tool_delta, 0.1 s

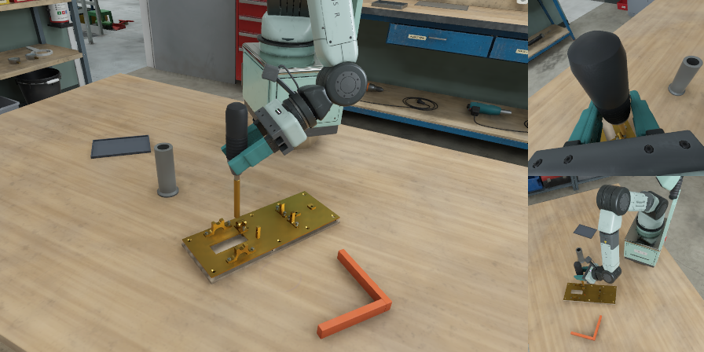R -38 335 592, -80 54 -26, -32 -2 95, 41. Camera 506, 2 53 85, 100 -4 0

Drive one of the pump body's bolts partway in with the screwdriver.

R501496501500500500460
